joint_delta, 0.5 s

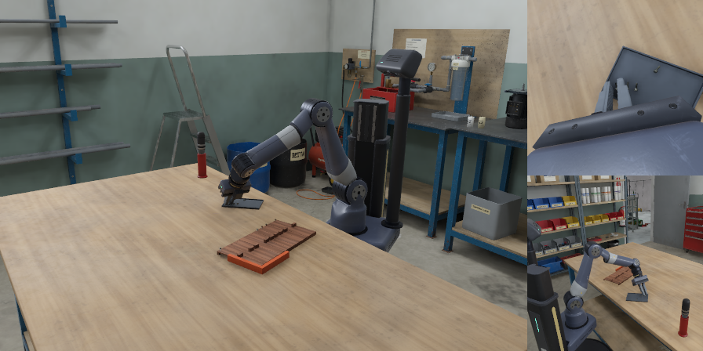R joints 35 33 81 -40 69 103, 369 -383 20, -32 -50 -80, -84 54 0, 11. Torso joints 247. Base. Camera 1806 550 660, -84 -46 -30, -48 88 0

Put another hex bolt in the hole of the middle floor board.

R500500503497496505493
